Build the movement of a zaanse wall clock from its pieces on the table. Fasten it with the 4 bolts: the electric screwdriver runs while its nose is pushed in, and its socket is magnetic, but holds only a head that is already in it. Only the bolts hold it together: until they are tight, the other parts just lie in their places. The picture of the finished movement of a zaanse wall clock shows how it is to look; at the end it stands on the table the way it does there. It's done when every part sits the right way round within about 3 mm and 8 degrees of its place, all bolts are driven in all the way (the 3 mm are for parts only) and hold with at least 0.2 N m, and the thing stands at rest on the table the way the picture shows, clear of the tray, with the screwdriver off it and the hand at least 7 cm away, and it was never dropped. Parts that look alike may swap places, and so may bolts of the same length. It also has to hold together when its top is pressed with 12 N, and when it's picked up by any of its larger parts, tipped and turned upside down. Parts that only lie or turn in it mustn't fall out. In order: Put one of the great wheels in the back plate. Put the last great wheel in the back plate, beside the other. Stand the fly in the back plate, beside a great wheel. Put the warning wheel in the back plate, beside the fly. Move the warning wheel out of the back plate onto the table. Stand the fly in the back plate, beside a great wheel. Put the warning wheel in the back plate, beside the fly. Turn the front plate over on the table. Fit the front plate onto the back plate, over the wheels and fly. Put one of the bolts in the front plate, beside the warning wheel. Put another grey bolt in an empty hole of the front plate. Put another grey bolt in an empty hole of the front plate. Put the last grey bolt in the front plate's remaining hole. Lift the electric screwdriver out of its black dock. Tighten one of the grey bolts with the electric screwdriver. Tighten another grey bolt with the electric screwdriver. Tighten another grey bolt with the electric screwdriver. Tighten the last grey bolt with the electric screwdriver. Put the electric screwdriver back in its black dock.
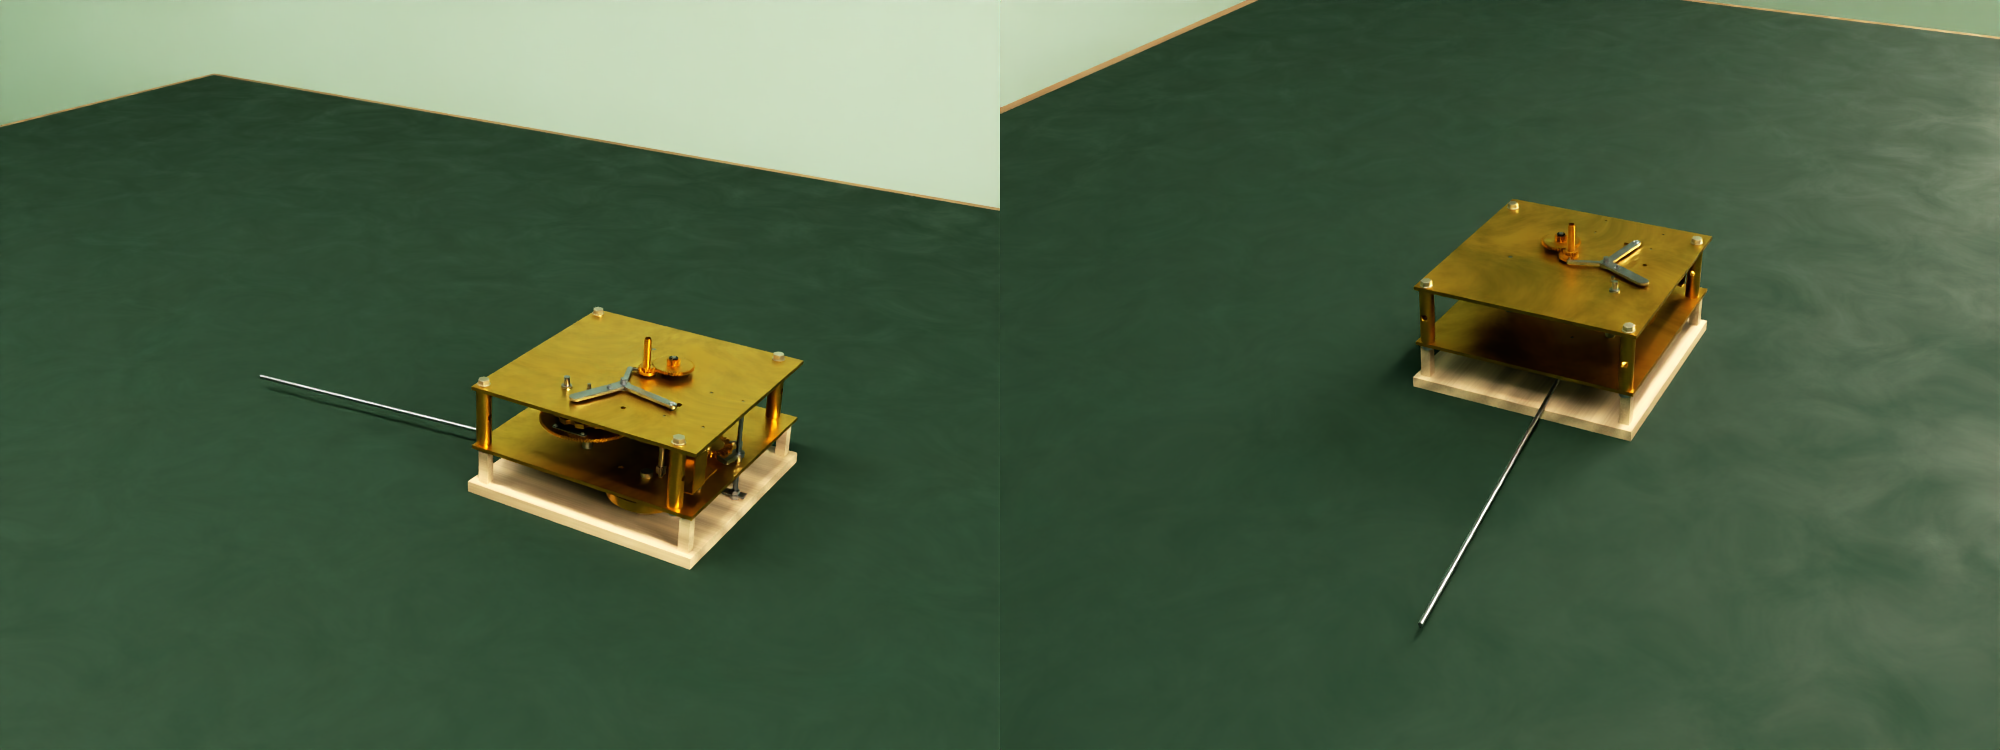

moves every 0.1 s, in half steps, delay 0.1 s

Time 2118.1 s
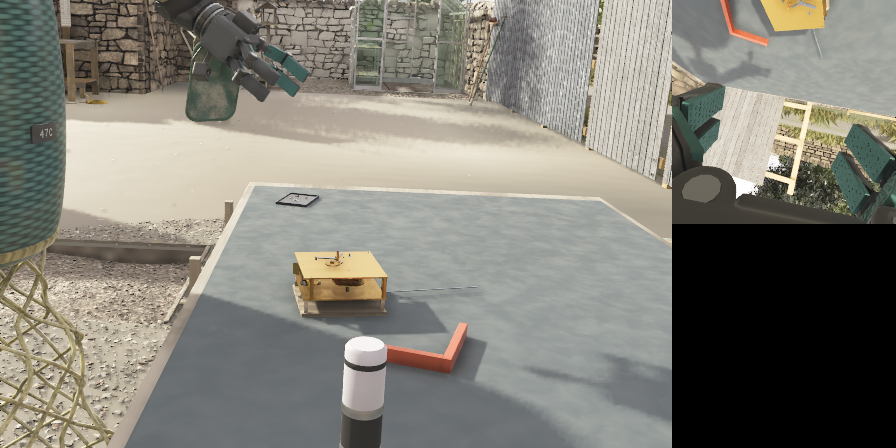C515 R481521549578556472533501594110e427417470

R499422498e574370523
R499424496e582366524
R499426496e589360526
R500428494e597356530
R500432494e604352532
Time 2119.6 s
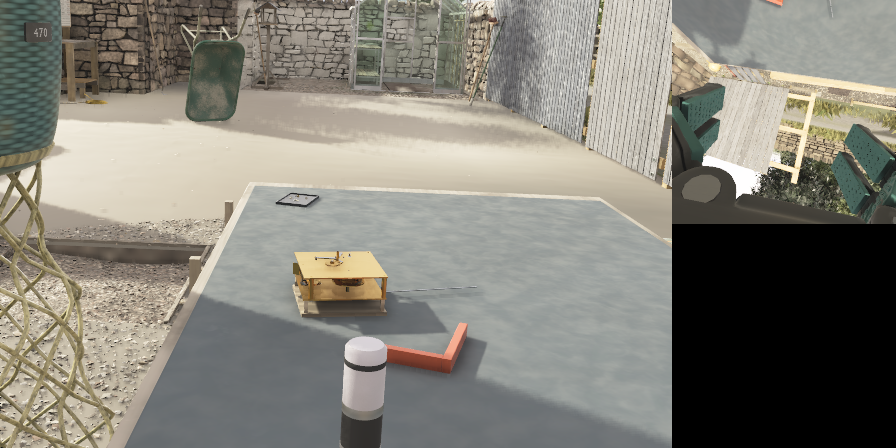C515 R481477549578556471534501594110e422376469

Re596424528
Re585436526
Re573448521
Re561458517
Re549468513
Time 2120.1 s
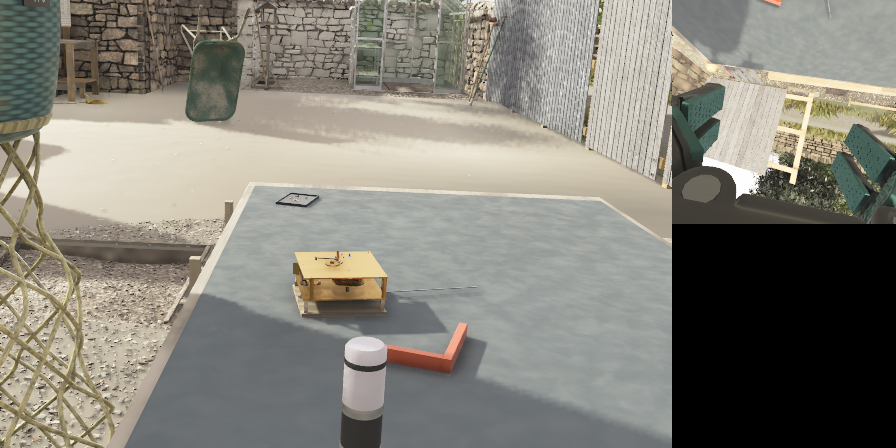C515 R481476549578556473533501595110e429368471

Re536478511
Re522486507
R498500501
hold
hold
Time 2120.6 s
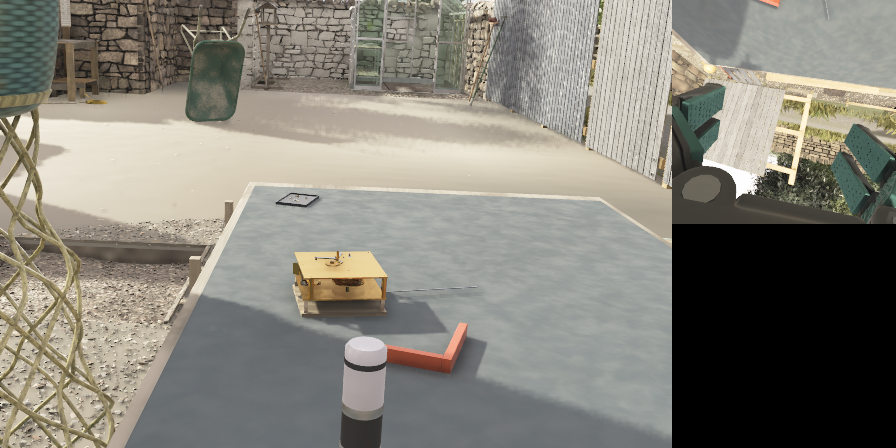C515 R481476548578557474532500595110e436364473

hold
hold
B500500501
R500498506 B500500506
R501498515500498500500 B500500513
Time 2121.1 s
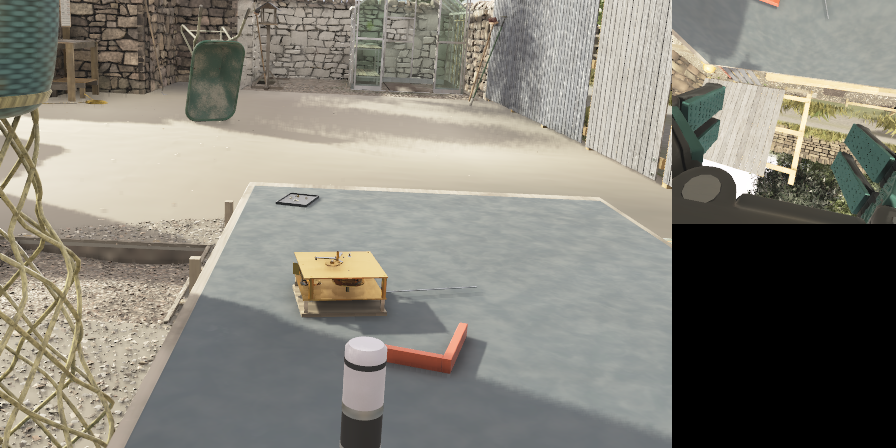C515 R481476549578557474531500595110e435364472

R499500523500496500500 B500500521
R499500530500494500500 B500500528
R497500532500494500500 B500500535
R496498532500494500500 B500500542
R496498532500494500500e506504517 B500500548
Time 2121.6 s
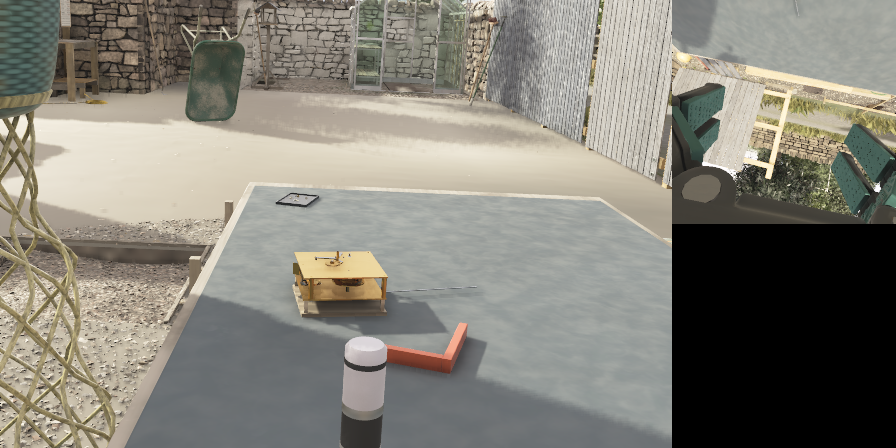C515 R479476570581557486517500599110e442364485

R494500530500494500500 B500500554
R492500526500494500500 B500500559
R491500523500494500500 B500500564
R490500523500494500500 B500500569
R491500520 B500500573
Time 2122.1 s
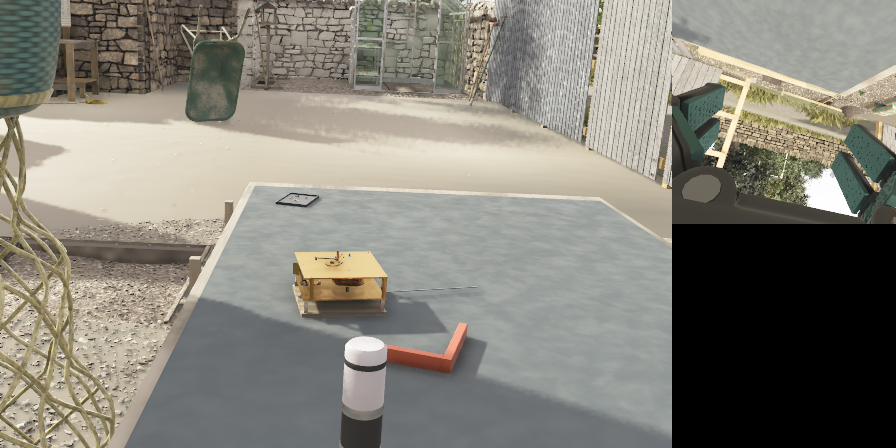C515 R468476607581557509489500599110e453365513

R492498518500496500500 B500500576
R491498515500496500500 B500500578
R492500511 B500500580
R492500507500498500500 B500500581
R495498505 B500500582
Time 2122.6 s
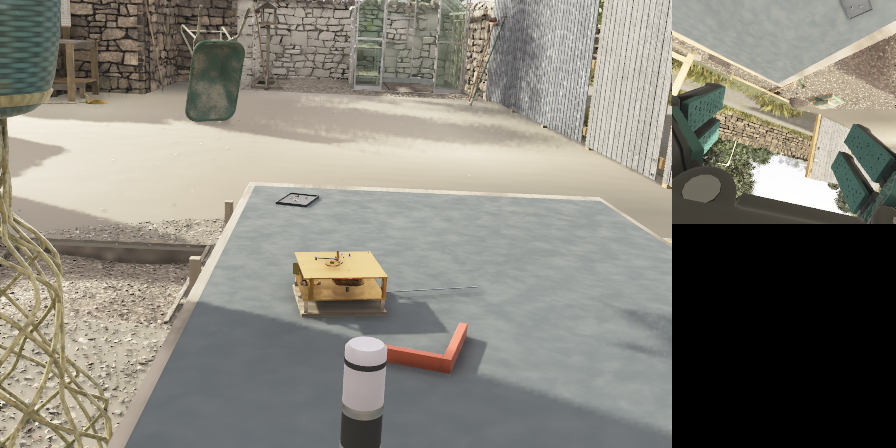C515 R442476646574558534458500591110e457365551

R497498503501498498500 B500500582
R497500501 B500500582
R498500499 B500500580
R501500498e509506496 B500500578
R507498497 B500500575
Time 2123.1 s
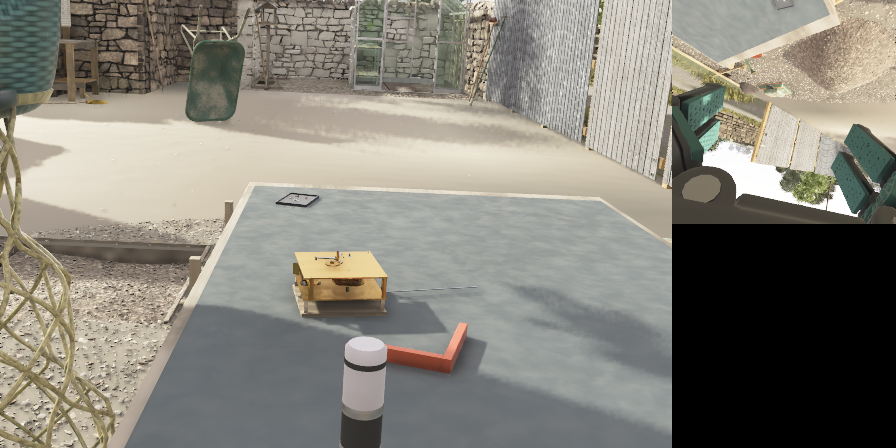C515 R406476673560557557431500572110e449365587

R511498496502502501500 B500500572
R511500493502504501500 B500500568
R513500493500504500500 B500500564
R516500493 B500500559
R519500494500504500500 B500500553
